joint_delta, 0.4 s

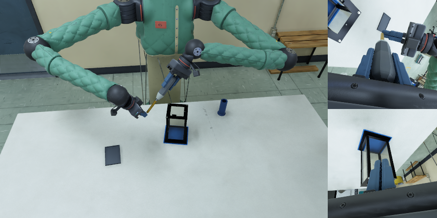R joints 88 54 -94 110 116 -69 114, 688 -170 214, -23 49 -84, -90 -43 0, 2. L joints 76 39 -70 128 -109 66 -69, 634 -53 337, 29 -61 -73, 26 -69 68, 32. Torso joints 671. Base. Camera 1534 -140 1114, -69 5 -72, 8 100 -1

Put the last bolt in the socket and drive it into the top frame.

R500500501501503501499498 L479494521501490517679486 B500500500
